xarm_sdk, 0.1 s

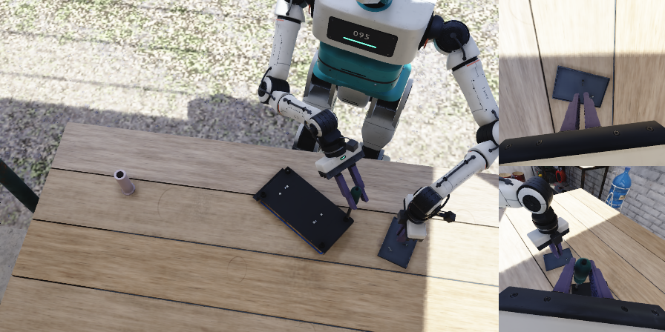R 553 158 246, 38 61 -69, 85 -53 0, 31. L 528 318 61, 6 -4 -100, 94 32 4, 10. Base. Camera 1207 166 1661, -40 -22 -89, -41 91 -4
right.set_servo_cartesian([553.3, 158.0, 245.6, -179.9, -46.2, 57.7])
right.set_gripper_position(203)
left.set_servo_cartesian([528.2, 317.8, 61.2, 177.6, 3.2, 108.8])
left.set_gripper_position(64)
base.move(0.0, 0.0, 0.0)

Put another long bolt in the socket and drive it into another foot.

right.set_servo_cartesian([553.0, 157.9, 246.2, -179.8, -46.2, 57.7])
right.set_gripper_position(137)
left.set_servo_cartesian([530.4, 328.5, 47.2, 179.9, 0.5, 97.4])
left.set_gripper_position(65)
